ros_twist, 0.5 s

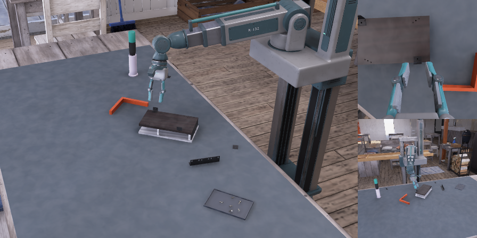R 640 -74 109, 21 23 -95, 75 -66 1, 34. Base. Camera 1324 1510 1097, -38 -75 -54, -90 44 2

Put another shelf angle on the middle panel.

twist: {linear: {x: -0.024, y: -0.035, z: -0.003}, angular: {x: -0.02, y: 0.02, z: -0.01}}
gripper: {position: 0.038}
cmd_vel: {linear: {x: 0.000, y: 0.000}, angular: {z: 0.000}}
